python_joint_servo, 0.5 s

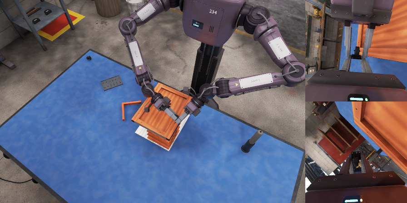R joints 72 28 -116 79 19 23 23, 555 89 252, 21 96 -21, -65 -3 -76, 35. L joints 65 57 -95 114 -12 -38 15, 561 113 245, 73 -31 -61, -65 -3 -76, 29. Torso joints 841. Base. Camera 1048 315 1186, -45 -34 -83, -55 83 -4
right.servo_j([1.263, 0.492, -2.025, 1.375, 0.339, 0.407, 0.405])
right.gripper.move(0.035)
left.servo_j([1.130, 0.991, -1.654, 1.987, -0.202, -0.659, 0.259])
left.gripper.move(0.029)
torso.move(0.841)
base.move(0.000, 0.000, 0.000)

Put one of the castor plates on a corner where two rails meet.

right.servo_j([1.263, 0.491, -2.025, 1.374, 0.338, 0.408, 0.406])
right.gripper.move(0.000)
left.servo_j([1.131, 0.990, -1.653, 1.986, -0.203, -0.658, 0.260])
left.gripper.move(0.000)
